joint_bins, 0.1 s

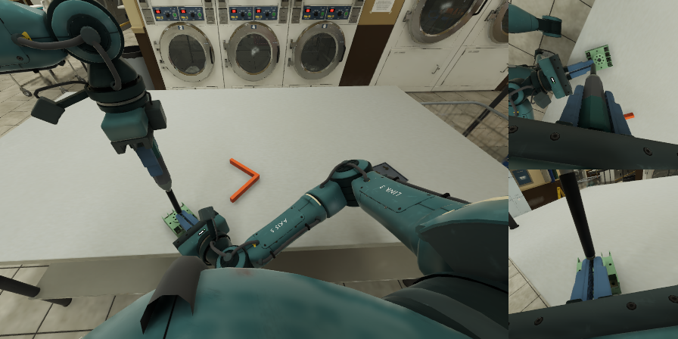R joints 58 19 -109 116 -28 -75 -84, 405 73 59, 84 48 -26, 50 -87 0, 4. L joints 113 28 -97 103 -70 89 164, 414 76 244, 0 0 -100, 100 1 0, 28. Torso joints 329. Base. Head -17 46. Camera 106 -24 498, 66 -21 -72, -30 -95 0

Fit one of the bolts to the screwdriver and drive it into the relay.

128 128 128 128 128 128 128 9 128 128 128 128 128 128 128 0 128 128 128 128 128 128
